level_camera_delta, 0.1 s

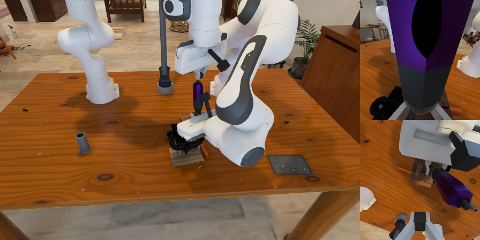R 73 333 659, 0 100 0, -77 0 -64, 0. L 66 461 604, -45 18 88, 88 -8 46, 11. Camera 669, 1 63 78, 100 -1 0

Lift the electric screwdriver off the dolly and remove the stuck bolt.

R512502511500519500500 L501500500500500499497
